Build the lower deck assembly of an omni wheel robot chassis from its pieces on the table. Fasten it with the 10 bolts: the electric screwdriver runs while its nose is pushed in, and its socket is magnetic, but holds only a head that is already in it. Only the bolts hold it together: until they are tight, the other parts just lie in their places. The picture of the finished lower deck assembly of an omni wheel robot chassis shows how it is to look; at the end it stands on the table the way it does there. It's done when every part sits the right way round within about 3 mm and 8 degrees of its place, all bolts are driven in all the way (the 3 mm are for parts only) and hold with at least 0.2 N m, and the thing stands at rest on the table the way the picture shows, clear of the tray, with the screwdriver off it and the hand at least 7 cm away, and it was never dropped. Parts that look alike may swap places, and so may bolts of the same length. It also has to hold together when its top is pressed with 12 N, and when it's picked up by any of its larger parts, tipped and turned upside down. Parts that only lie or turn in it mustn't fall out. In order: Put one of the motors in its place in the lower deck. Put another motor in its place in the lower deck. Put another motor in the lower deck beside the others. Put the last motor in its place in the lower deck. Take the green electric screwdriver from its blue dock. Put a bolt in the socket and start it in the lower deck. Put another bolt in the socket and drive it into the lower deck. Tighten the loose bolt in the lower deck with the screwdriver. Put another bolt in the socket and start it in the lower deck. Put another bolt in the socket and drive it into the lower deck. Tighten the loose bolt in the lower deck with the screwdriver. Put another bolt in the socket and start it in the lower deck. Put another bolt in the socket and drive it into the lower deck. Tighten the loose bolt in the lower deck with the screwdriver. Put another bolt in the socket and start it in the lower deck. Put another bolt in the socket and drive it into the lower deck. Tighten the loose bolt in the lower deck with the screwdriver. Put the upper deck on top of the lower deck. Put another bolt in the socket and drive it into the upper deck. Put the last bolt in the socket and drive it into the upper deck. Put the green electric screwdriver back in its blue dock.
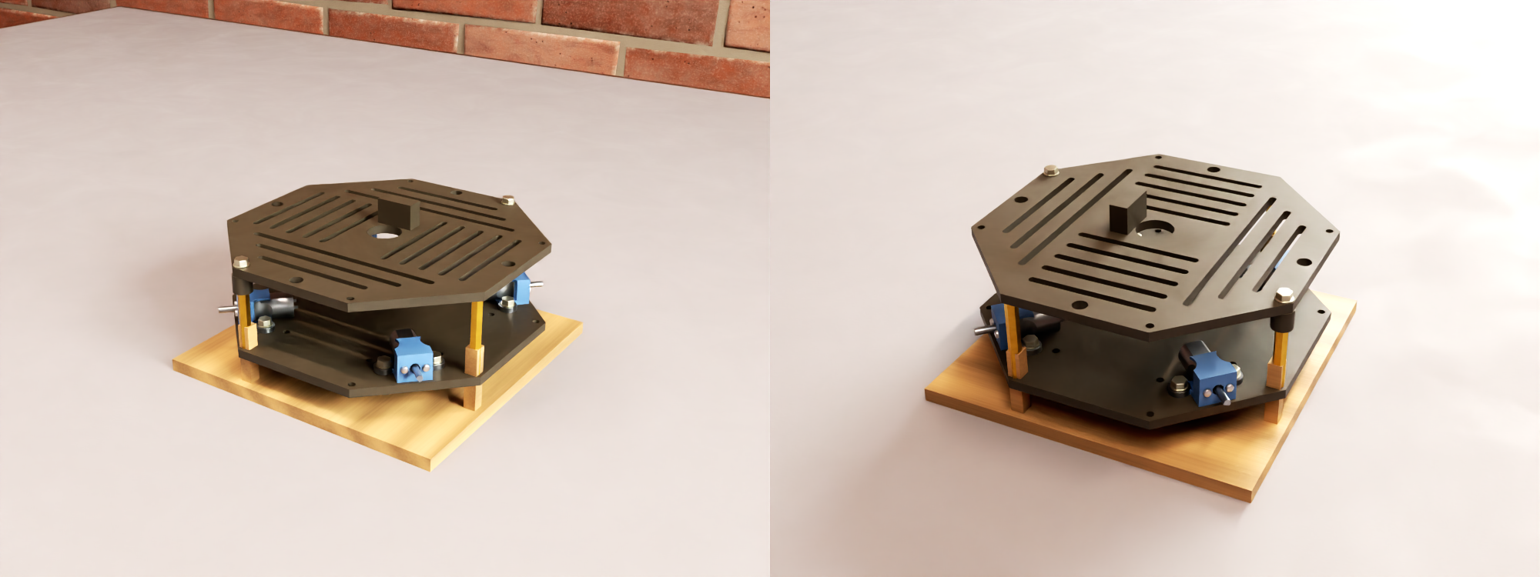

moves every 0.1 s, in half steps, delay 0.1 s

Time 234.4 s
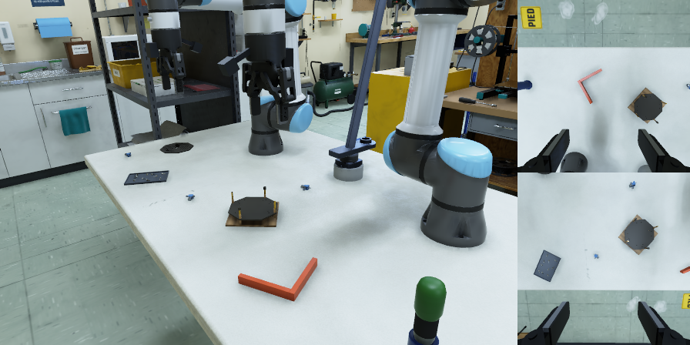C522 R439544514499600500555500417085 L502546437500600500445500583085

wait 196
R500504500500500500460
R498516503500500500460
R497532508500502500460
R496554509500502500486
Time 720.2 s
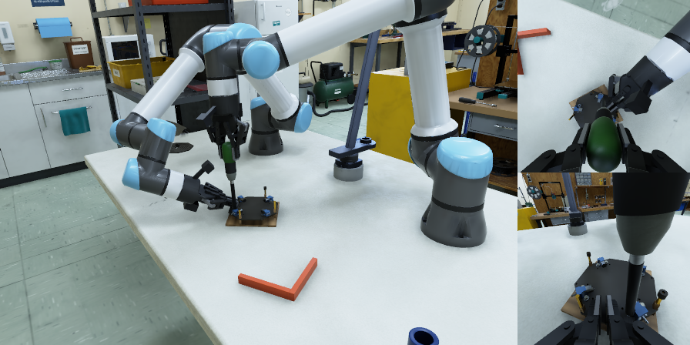C522 R475623499586545523523505403006 L476584493502600495418505557036

L500508500
hold
hold
hold
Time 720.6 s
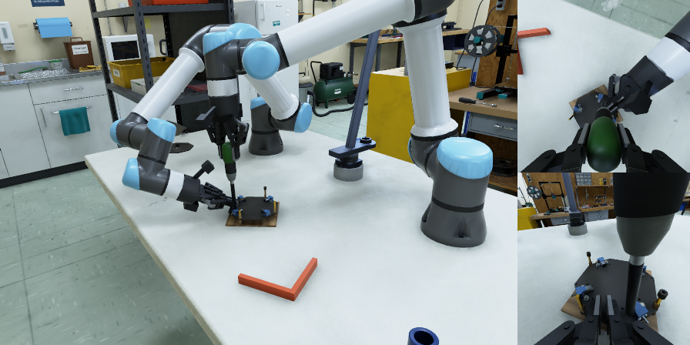C522 R475623499586545523523505403006 L476584493502600495418505557036

hold
hold
L500508500
hold
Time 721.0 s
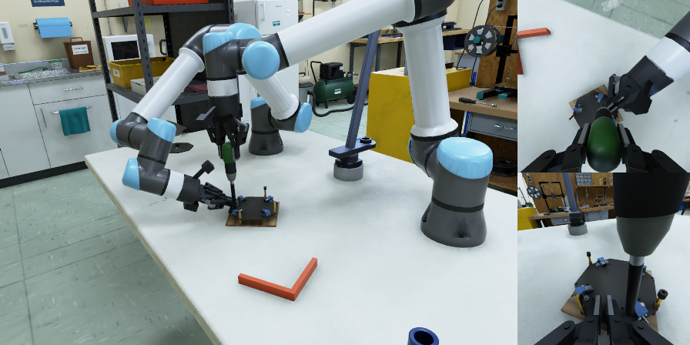C522 R475623499586545523523505403006 L476584493502600495418505557036

hold
L502508501
hold
L500508500
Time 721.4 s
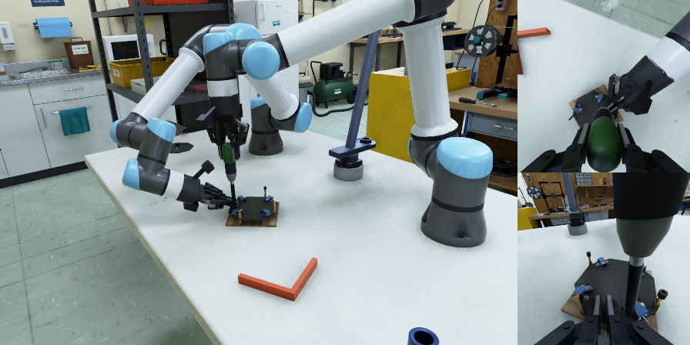C522 R475623499586545523523505403006 L476584493502600494418505557036

hold
hold
hold
hold
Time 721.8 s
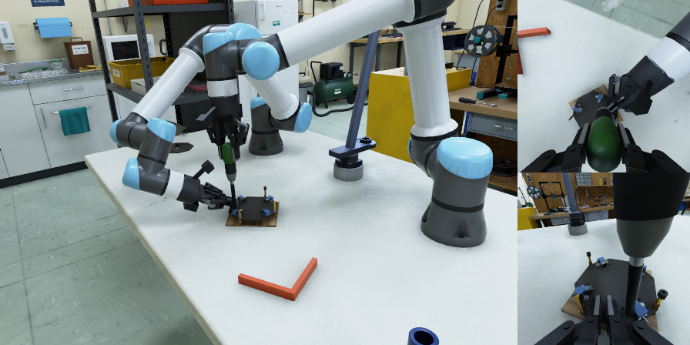C522 R475623499586545523523505403006 L476584493502600495418505557036

hold
hold
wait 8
L500502500
L500496500
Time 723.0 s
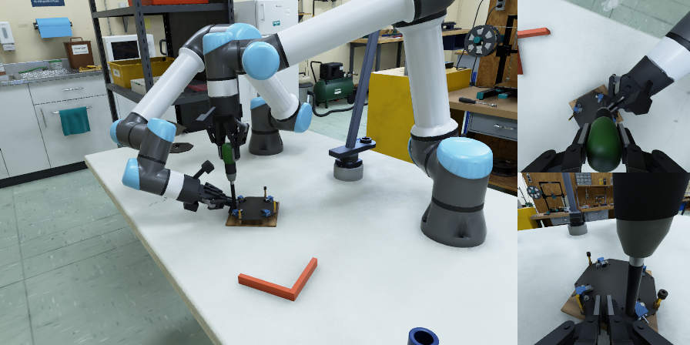C522 R475623499586545523523505403006 L476584493502600495418505557036

L500492500
L500490500
L500490500
hold
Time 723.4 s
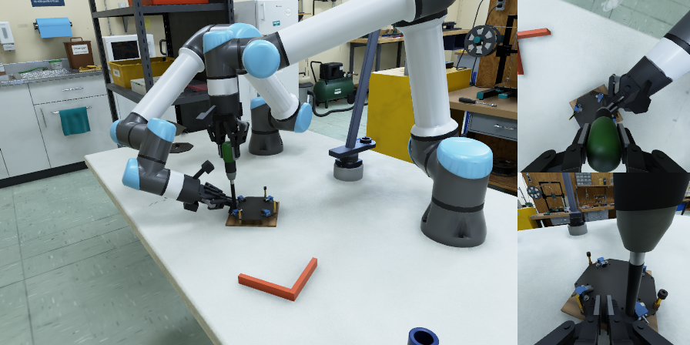C522 R475623499586545523523505403006 L476583493502600495418504557036

hold
hold
hold
hold
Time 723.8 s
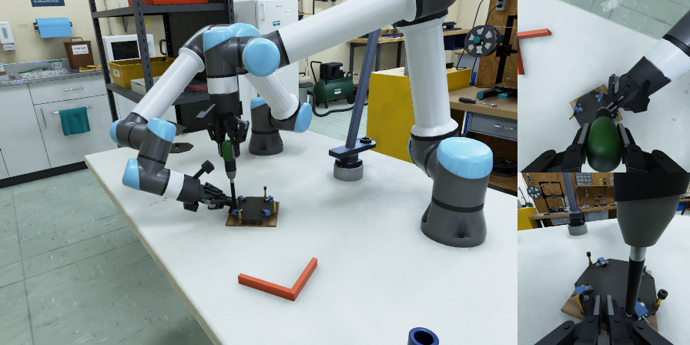C522 R475623499586545523523505403006 L476583493502600495418505557036

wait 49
R500498503
R499482502
R482464495
R460458491499498502500
